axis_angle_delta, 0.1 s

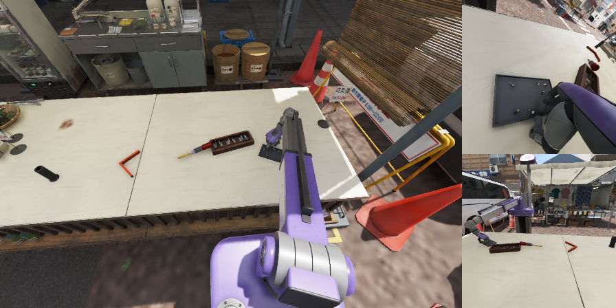R 699 -163 774, 7 -18 -98, -36 91 -19, 0, tips 18 36 104, 19 60 104, 6 36 87, -9 32 78, -18 32 71. Base. Head -5 54. Camera 30 164 1653, 58 -5 -81, -9 -100 0

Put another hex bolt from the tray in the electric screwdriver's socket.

position: 0.1 0.0 0.0; rotation: -0.39 -0.92 -0.07 0.2; gripper: 0.0; thumb: -0.1 -0.1 -0.1; index: 0.0 0.0 0.1; middle: 0.0 0.0 0.0; ring: 0.0 -0.1 -0.1; little: 0.0 0.0 0.1
base: 0.0 0.0 0.0
